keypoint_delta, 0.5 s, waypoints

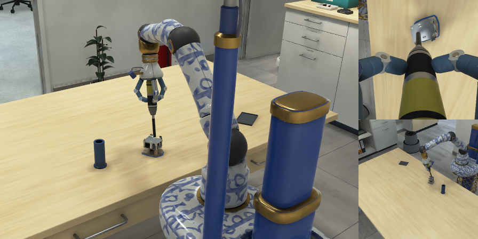R -76 684 1569, 9 97 -23, -25 25 94, 29, tips 0 -22 132, 23 12 132, -16 9 132. Base. Camera 884, 1 43 90, 100 -3 0

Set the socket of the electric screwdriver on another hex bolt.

R505494489472511531519495503t500515490i481487485m519491484 B500500500
